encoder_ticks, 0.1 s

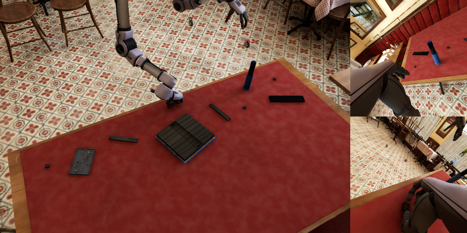R joints 2 15 78 52 -82 -96, 364 -279 6, 0 0 -100, 6 100 0, 14, tips 16 26 108, 23 66 110, 5 44 74, -11 40 66, -27 38 60. L joints -1 6 127 5 -89 4, 440 288 274, 0 0 -100, -100 0 0, 96, tips 15 12 123, 26 -105 124, 5 -106 125, -16 -106 122, -40 -102 103. Torso joints 589. Base. Camera 976 -1175 1205, -35 53 -77, 83 56 0
2074,2216,2931,2645,1112,955,14,16,26,108,23,66,110,5,44,74,-11,40,66,-27,38,60,2039,2117,3495,2103,1033,2090,96,15,12,123,26,-105,124,5,-106,125,-16,-106,122,-40,-102,103,589,0,0,2048

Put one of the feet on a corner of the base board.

2077,2214,2918,2644,1118,948,14,16,26,108,23,66,109,5,44,75,-11,40,66,-27,38,59,2039,2118,3495,2103,1033,2091,96,15,12,123,26,-105,124,5,-106,125,-16,-106,122,-40,-102,103,589,0,0,2048
